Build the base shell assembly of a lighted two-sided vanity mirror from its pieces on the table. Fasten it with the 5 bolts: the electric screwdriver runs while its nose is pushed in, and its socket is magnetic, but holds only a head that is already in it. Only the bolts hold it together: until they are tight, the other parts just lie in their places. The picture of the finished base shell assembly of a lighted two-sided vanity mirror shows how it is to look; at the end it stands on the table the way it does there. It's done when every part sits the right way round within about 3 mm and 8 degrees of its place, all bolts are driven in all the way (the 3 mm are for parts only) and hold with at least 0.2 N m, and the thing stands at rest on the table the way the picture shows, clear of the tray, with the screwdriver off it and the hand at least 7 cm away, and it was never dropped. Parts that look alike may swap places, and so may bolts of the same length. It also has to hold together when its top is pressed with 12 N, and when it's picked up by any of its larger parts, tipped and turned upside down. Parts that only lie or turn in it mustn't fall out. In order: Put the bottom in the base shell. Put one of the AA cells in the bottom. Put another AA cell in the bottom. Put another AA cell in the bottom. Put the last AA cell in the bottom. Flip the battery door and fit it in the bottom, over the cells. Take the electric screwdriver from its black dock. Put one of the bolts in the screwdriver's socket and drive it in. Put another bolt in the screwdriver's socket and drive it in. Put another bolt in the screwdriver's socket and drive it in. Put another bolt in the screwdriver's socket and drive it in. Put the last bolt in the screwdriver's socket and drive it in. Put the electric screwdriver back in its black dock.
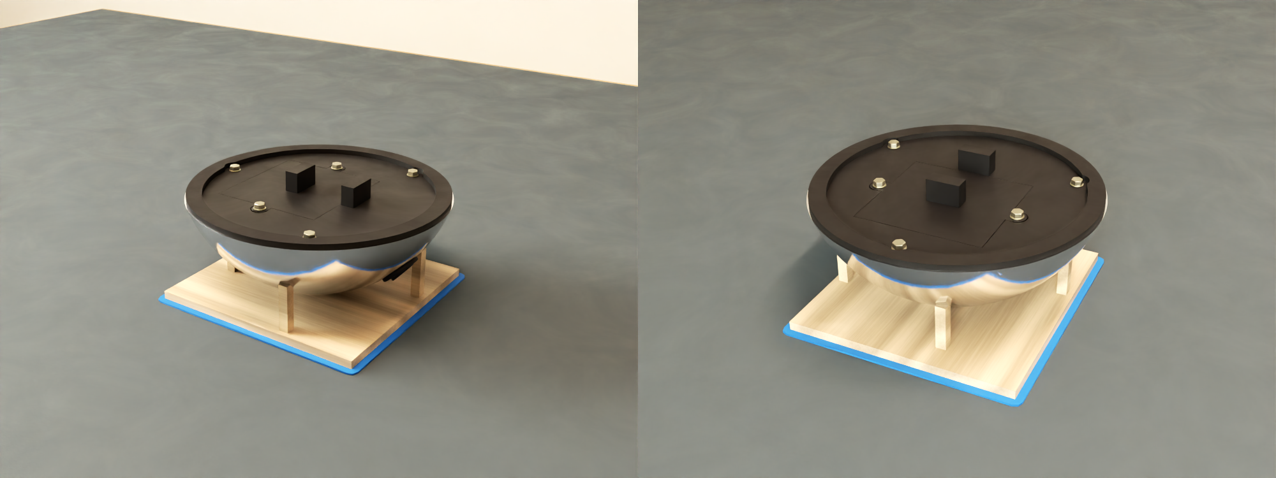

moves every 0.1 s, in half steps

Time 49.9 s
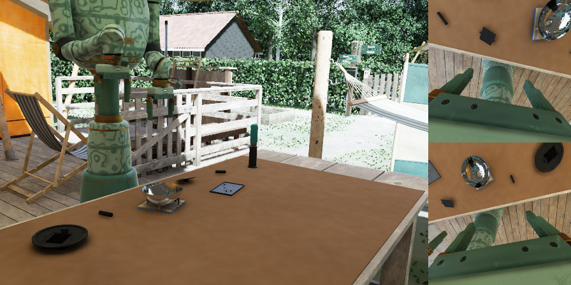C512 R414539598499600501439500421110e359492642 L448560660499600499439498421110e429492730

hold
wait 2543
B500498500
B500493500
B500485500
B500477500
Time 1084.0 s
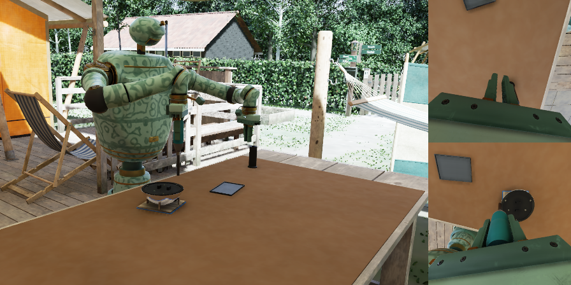C512 R472571613500600501487501401037e403534591 L545590706499600502440498580011e529542775

B500560500
B500562500
B500563501
B500563501
B500562500
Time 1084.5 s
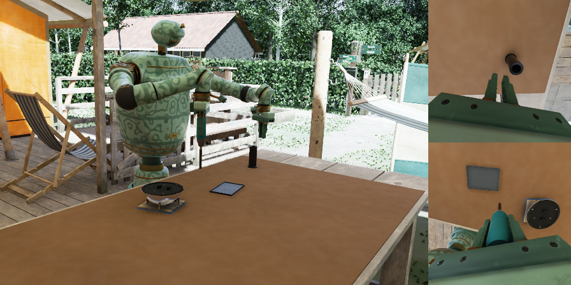C512 R492571638500600501487501401037e423534616 L565590732499600502439498580011e549542800

B500560500
B500558500
L498498500 B500555500
B500550500
B500545500
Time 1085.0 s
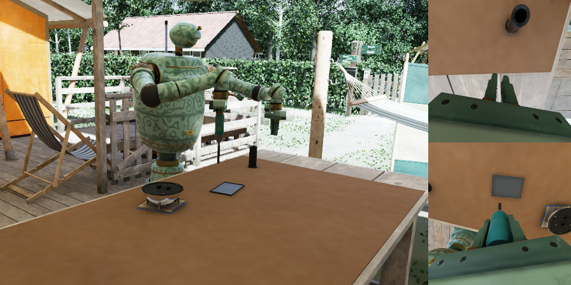C512 R510571661500600501487501401037e441534639 L583590754499600502439498580011e567542823

B500539500
B500533500
B500526500
B500518500
B500511500
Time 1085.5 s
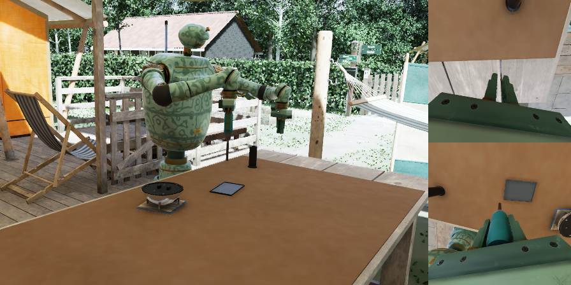C512 R519571672500600501487500401037e451534651 L591590765499600502439498580011e577542836

hold
hold
hold
hold
hold
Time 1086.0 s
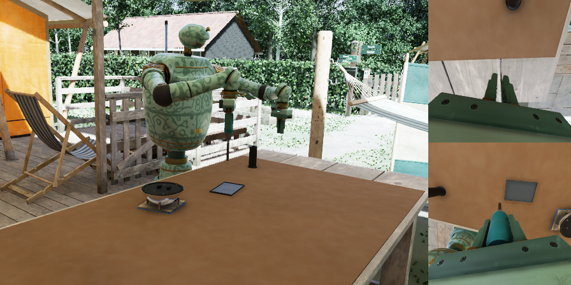C512 R519571672500600501487501401037e452534652 L592590766499600502439498580011e577542837

hold
hold
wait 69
R501496506500502500500
R507492517500504500500
R516486535500508500500
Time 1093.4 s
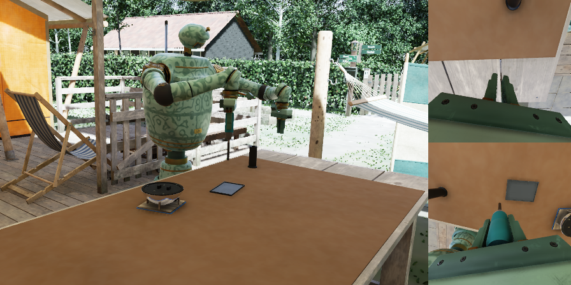C512 R520570674500600501485501401037e453533652 L592590766499600502439498580011e577542837

R527480555500512500500
R537478571500516500500
R543476582500518500500e567476525
R546476587500520500500
R545476584498520500500
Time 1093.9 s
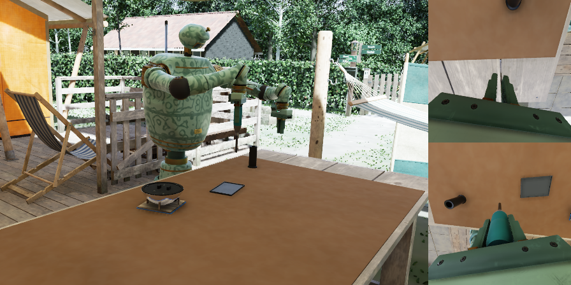C512 R531566694499600500469500405037e468527658 L592590766499600502439498580011e578542836

R543478584500520498500
R544480586500520498500e565476547
R546482587500520500500
R548484589500520500500
R548486591500520498500
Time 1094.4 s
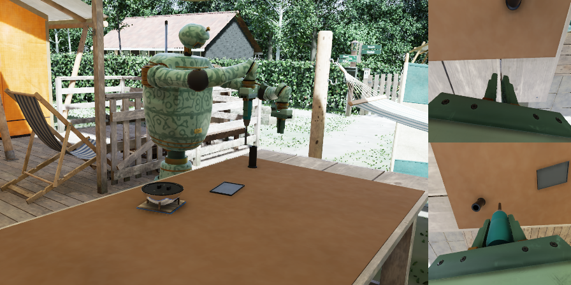C512 R544562716499600500452499412037e485519671 L592590766499600502439498580011e577542836

R546488591500520498500e560484569
R542494586500518498500
R538504577500516498500
R530512562500514498500
R520524540
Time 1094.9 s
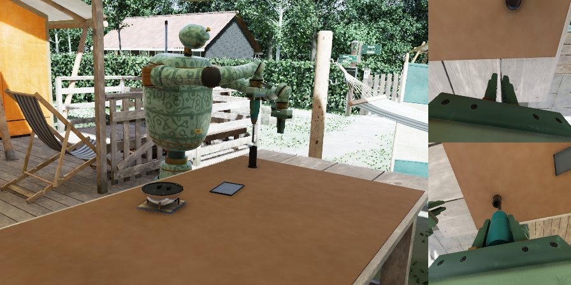C512 R554563736500600499440499420037e498516688 L592590766499600502439498580011e578542837

R511532520502504498500
R505538507
R500542500
R498540502e498538502
R496542501
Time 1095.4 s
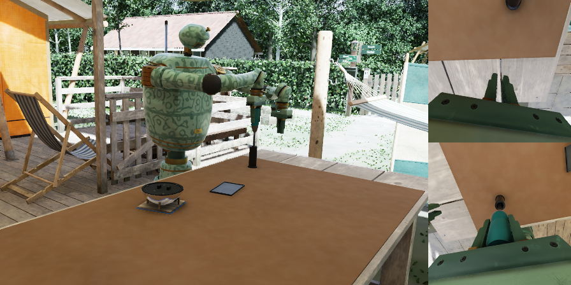C512 R555574738500600501439500421037e499524690 L592590766499600502439498580011e578542837

R498546502
R498550500
R498550502
R498550502
R498544502
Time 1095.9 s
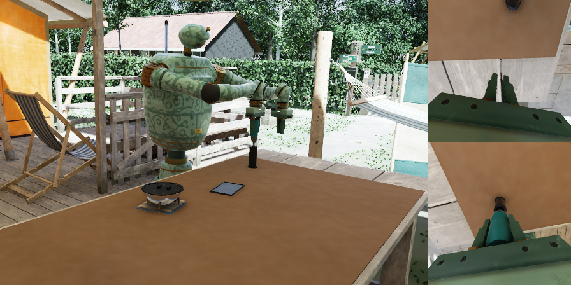C512 R555588738500600500439500421037e498533691 L592590766499600502439498580011e577542837

R498536500
R498526500
R498516500
R498508500
R498502500
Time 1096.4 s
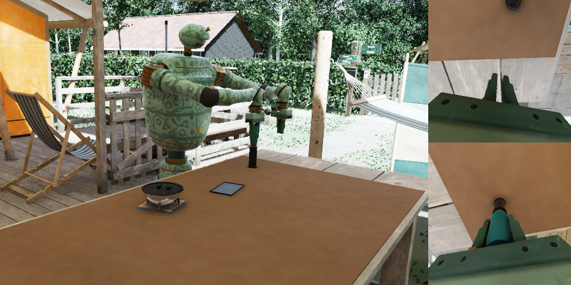C512 R555594738500600500439500421037e497538692 L592590766499600502439498580011e577542837

hold
hold
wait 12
R500500502500500500533
R500502502
hold
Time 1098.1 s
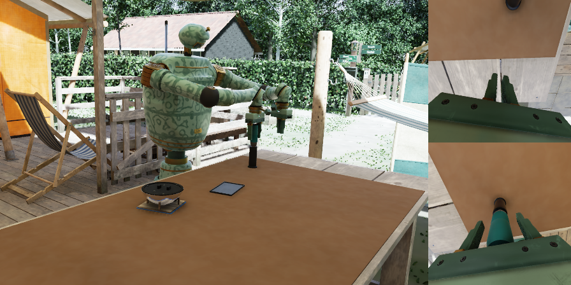C512 R555594738500600500439500421070e497538692 L592590766499600502439498580011e577542837

hold
hold
R498492500
R500484500
R500470498
R500456500
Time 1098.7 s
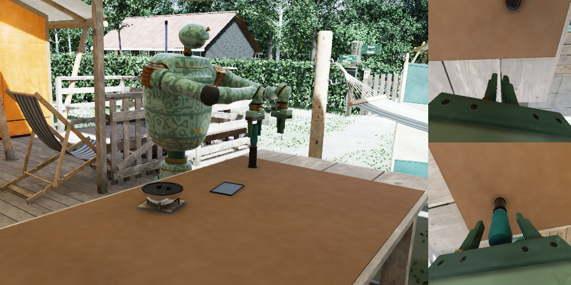C512 R555590738500600501439501421070e498536691 L592590766499600502439498580011e577542837

R500442500
R498434500
R496434499e505460497
R496438499
R498452502
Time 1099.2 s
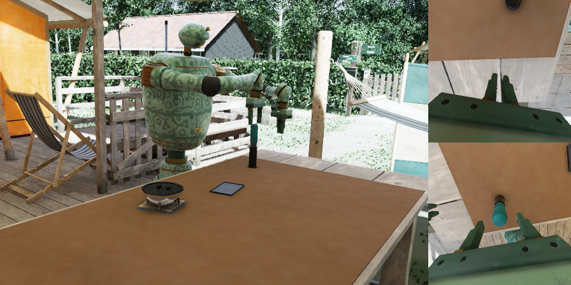C512 R555574738501600501439501421070e499526690 L592590766499600502439498580011e577542837

R500466502
R500480502
hold
hold
hold
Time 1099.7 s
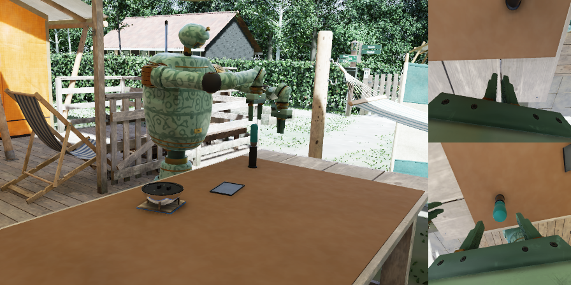C512 R555570738500600500439500421070e499522690 L592590766499600502439498580011e577542836

hold
hold
hold
hold
hold
